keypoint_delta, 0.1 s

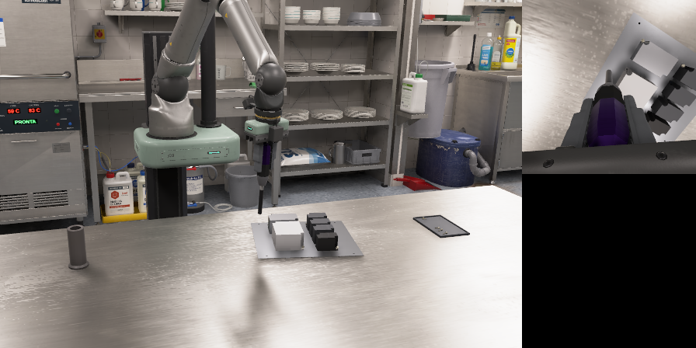R 14 374 1324, -6 100 7, 75 0 66, 31. Base. Camera 595, 0 29 96, 100 -2 0

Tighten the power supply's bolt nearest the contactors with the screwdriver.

R549504515507500504488500495
